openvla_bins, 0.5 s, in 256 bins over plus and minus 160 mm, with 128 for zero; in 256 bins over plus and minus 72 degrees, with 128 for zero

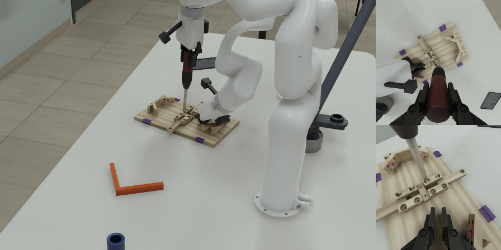R 57 -26 1718, -38 29 88, 87 -22 44, 11. L 3 -219 1666, -7 84 54, -50 -50 71, 34. Camera 896, 4 -86 -51

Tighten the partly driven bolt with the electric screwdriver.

128 128 128 128 128 128 32 128 120 126 128 128 128 0
